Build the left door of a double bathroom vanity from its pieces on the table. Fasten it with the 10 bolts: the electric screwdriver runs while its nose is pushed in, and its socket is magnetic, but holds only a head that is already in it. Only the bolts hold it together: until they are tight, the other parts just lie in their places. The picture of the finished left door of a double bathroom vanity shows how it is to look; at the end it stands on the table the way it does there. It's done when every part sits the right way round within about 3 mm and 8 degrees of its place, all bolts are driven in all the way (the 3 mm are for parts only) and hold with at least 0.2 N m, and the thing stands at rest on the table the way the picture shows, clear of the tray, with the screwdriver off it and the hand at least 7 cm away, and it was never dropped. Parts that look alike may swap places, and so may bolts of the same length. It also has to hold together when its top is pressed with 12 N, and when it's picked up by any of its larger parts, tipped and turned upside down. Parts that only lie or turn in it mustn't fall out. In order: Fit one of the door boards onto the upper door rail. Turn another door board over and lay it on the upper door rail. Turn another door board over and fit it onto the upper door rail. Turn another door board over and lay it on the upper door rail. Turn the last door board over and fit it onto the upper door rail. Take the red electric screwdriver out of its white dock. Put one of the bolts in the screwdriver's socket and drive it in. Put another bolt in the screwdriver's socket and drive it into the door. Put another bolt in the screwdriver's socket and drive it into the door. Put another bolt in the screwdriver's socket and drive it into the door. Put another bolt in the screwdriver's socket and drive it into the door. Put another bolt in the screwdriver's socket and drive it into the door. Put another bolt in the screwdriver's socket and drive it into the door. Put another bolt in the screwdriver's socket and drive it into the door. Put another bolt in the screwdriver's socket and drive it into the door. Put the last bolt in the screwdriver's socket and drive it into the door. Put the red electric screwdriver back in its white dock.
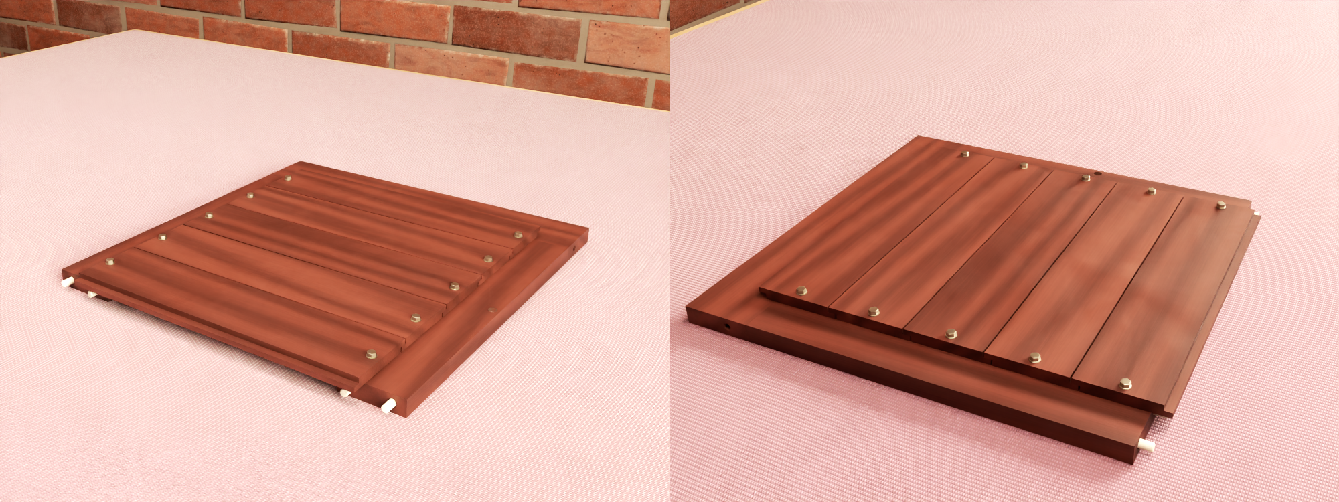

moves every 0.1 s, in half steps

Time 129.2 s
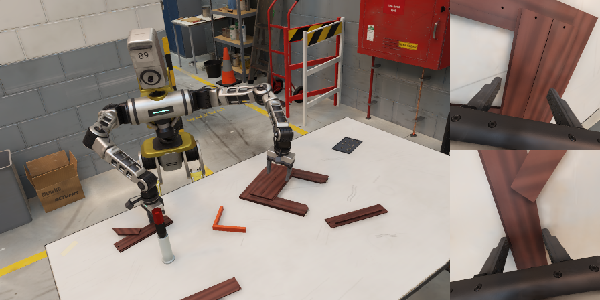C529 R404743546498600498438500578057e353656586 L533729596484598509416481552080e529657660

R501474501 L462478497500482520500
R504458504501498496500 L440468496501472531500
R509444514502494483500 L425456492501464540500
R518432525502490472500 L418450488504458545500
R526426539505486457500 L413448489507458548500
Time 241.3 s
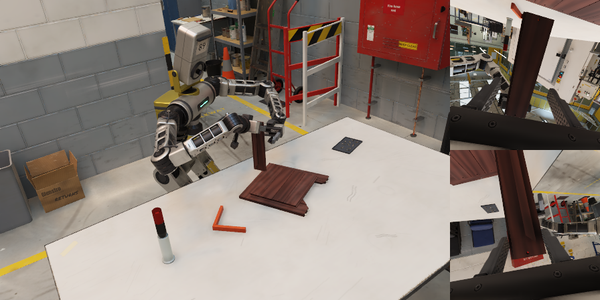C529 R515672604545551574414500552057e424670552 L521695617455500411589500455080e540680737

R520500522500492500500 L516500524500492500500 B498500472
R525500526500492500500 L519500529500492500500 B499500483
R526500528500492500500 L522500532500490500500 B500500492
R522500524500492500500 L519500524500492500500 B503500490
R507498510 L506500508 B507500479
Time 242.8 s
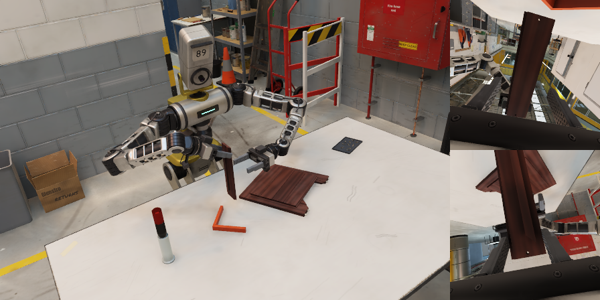C529 R482672559576550542452500588057e376670558 L494695567417500445555500417080e568680662

R530498512500492500500 L527500515500492500500 B509500471
R538500512500490500500 L536500518500490500500 B504500486
R543500516500488500500 L540498522500488500500
R539500515500490500500 L536500518500490500500
R527498509500494500500 L524500512500492500500
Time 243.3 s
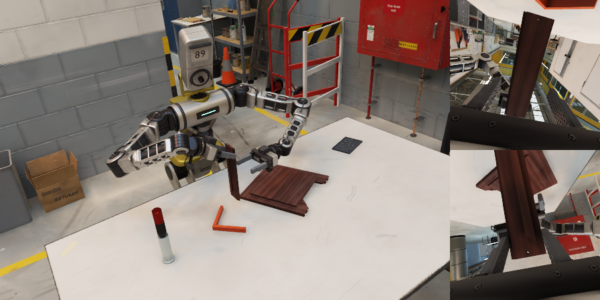C529 R487672558574550545448500585057e383671555 L499695567419500441559500419080e573680663

R513498504 L511500505
L504500501
hold
hold
R500500500500498500500
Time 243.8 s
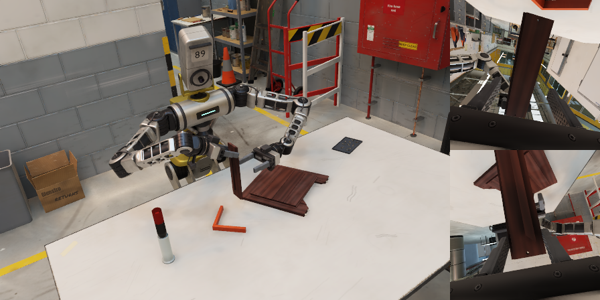C529 R489672559573550546447500585057e385671555 L500695568420500440560500420080e573680665

hold
hold
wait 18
L499500499
L491500495
L480500486
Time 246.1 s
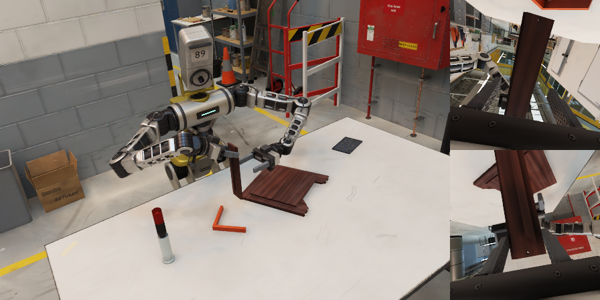C529 R489672559573550546447500584057e385671554 L500695567420500440560500420080e573680664

L468500475
L463500470
L465498472
L473498479
L481498485
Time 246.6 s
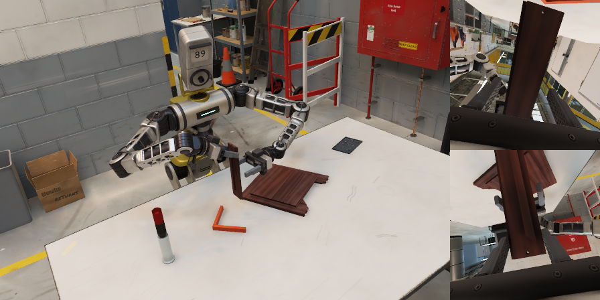C529 R489672559573550546447500584057e385671554 L491694560420500440560500420080e569682656

L486498489
L493500493
hold
hold
L500500500499498501460
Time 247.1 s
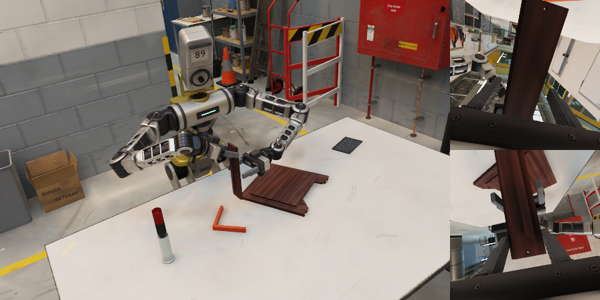C529 R489672559573550546446500584057e385671554 L489694559420500440560500420080e568683654

L500500500499498501460
L500500500500500500460
L500500500500500500490
L500500500500500500490
L500500500501500501490
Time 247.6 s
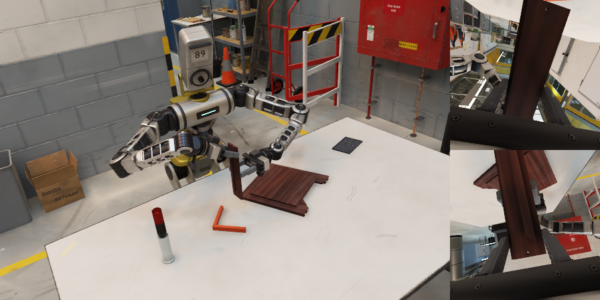C529 R489672559573550546447500585057e385671555 L489694559420500440560500420056e568683654

hold
hold
L501500499500500500500
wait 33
R499500501500500500523
hold
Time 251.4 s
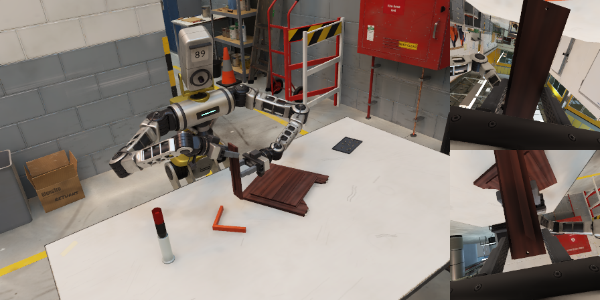C529 R489672559573550546447500585072e385671555 L489694559420500440560500420057e568683654

hold
hold
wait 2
R497498497
R491494495
R480488489
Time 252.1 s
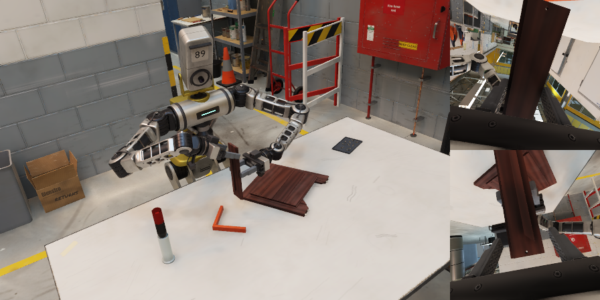C529 R488672558573550546447500585080e384671555 L489694559420500440560500420057e568683654

R467480480
R453476469496498502480 L501500501498500496500
R441478460489494506500 L509500503497502492500
R432488449479490510500 L518500504491506480500
R426504438468484516500 L531504505487508468500
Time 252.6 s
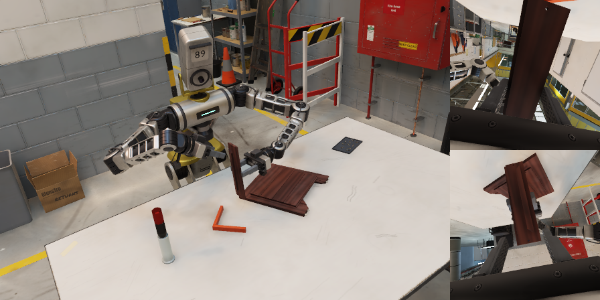C529 R474667549569557544443505582060e380667556 L491695559419504441558493419057e569680654

R421514430459480519500 L541506506481510457500
R419518425455476524500 L551506510476514447500
R419520423455472526500 L555506512473518444500
R419520420455470529500 L558510511475522445500
R418518418457468531500e511460500 L558514511475524445500
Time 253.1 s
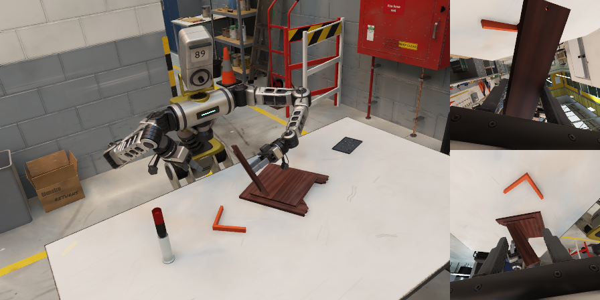C529 R452671529544585529423519561060e382661555 L505697562419530449533451419057e572664656

R416518420461466532500e504448504 L560514513475526445500
R415516418463464533500e503448506 L560514513476530447500
R415514418465464533500e506450506 L560514510478534448500
R423518424470468532500e504462507 L558518511479536452500
R436526436474472527500 L560516513481540454500
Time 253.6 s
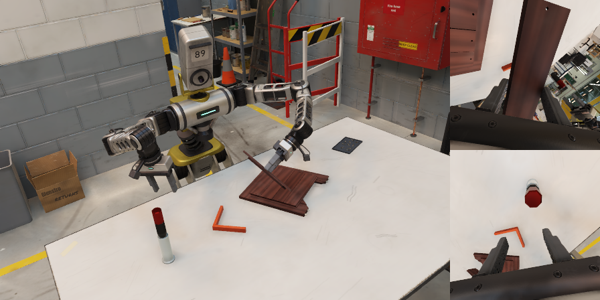C529 R429675508511599509404508528060e383648557 L522701565428558462479430432057e571656656

R455532454481480520500 L561516511481542454500
R474538472490488513500 L561518511482544455500
R488534486494494506500 L563520513485548458500
R496524493 L564522511485550461500
R499512499 L562522510488552463500
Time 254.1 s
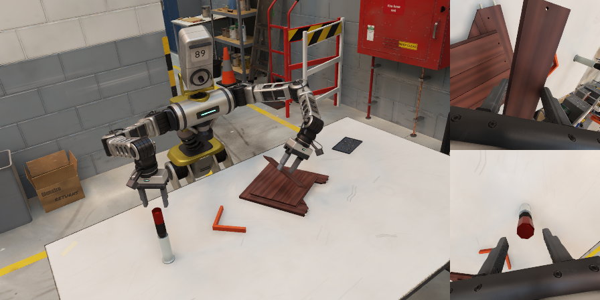C529 R422683501500600500401500517060e382650557 L539706568444580479428440465057e569653651

R500504500 L563524513491554463500
L563524513494556466500
L561524511494556469500
L560524513497558472500
L564526514499560472500
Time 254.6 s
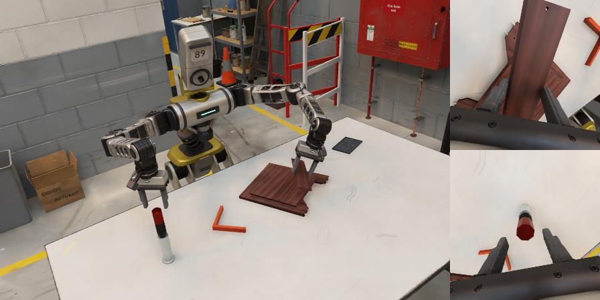C529 R422684501500600500401500517060e382651557 L556713571464593498407465514057e564654643

L563526513501556476500
L554524510502550480500
L540520508502540483500
L527512504503526489500
L514506503500514494500
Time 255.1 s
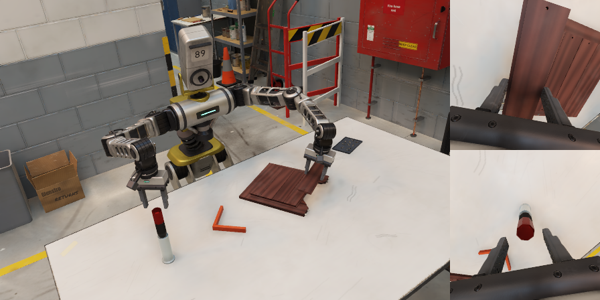C529 R422684501500600500401500517060e382650557 L569718574483598511417480551057e560656637

hold
hold
hold
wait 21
L500508500
L500520500
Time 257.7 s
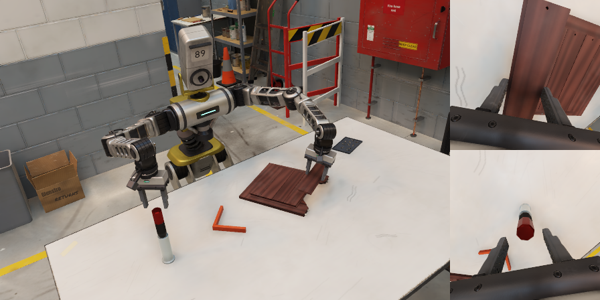C529 R422684501500600500401500517060e382650557 L570719574484598511418481553057e560657637

L499540501
L497556500e497520494
L497560500
L499554499
L501538499
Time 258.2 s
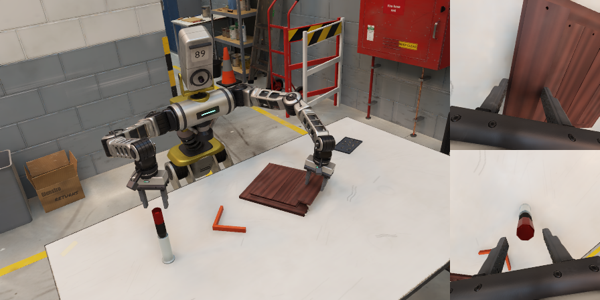C529 R422684501500600500401500517060e382651557 L569733574484598511418480553057e559663636

L501522499
L501510499
L501506499
L501506499
L500506500
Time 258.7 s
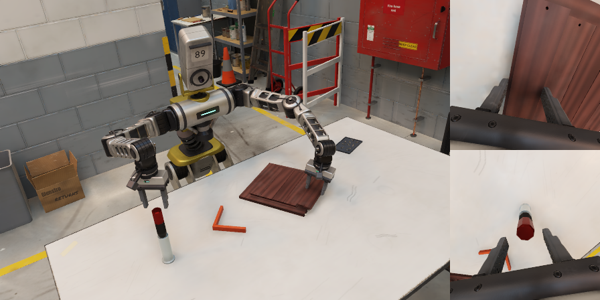C529 R422684501500600500401500517060e382651557 L570737574484598511418481553057e559665635

L500508500
L500510500
L499510501
L497506503
L497504503
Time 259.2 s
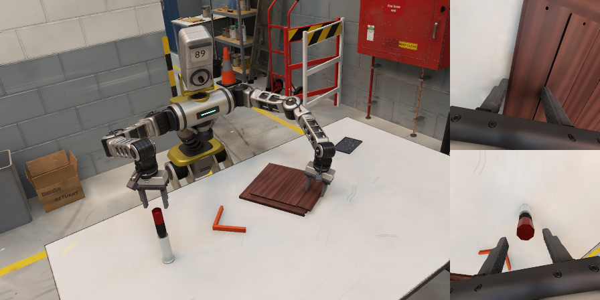C529 R422684501500600500401500517060e382651557 L569739574484598511418480553057e559667635

hold
hold
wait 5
L499500501500500500515
L499500501500500500511
hold
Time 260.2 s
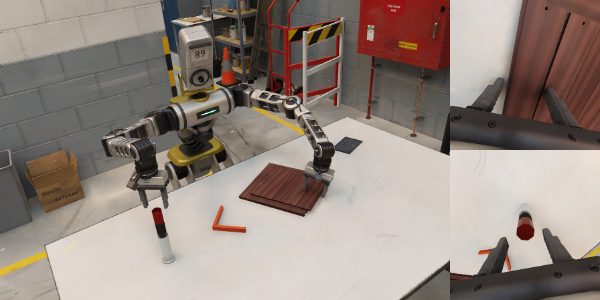C529 R422684501500600500401500517060e382651557 L569739574484598511418481553069e559666635

hold
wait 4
L496500502
L494498503
L496498504
L496500504
